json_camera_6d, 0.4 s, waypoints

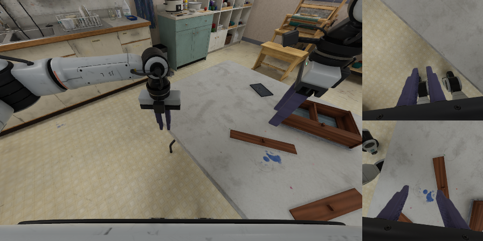R 303 -20 379, 0 64 77, 61 -61 51, 65. L -67 24 502, 0 65 76, 100 3 -2, 19. Base. Head 0 50. Camera 548, 0 -64 -77
{"right": {"position": [0.303, -0.020, 0.379], "rotation": [-0.795, -0.465, 0.389, 0.606, -0.611, 0.509], "gripper": 0.065}, "left": {"position": [-0.067, 0.024, 0.502], "rotation": [0.035, -0.760, 0.649, 0.999, 0.028, -0.022], "gripper": 0.019}, "base": [0.000, 0.000, 0.000], "head": [0.002, 0.872]}

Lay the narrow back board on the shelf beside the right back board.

{"right": {"position": [0.308, -0.016, 0.375], "rotation": [-0.788, -0.472, 0.396, 0.616, -0.604, 0.505], "gripper": 0.065}, "left": {"position": [-0.060, 0.023, 0.503], "rotation": [0.054, -0.761, 0.646, 0.999, 0.042, -0.033], "gripper": 0.019}, "base": [0.053, -0.006, -0.247], "head": [0.002, 0.872]}
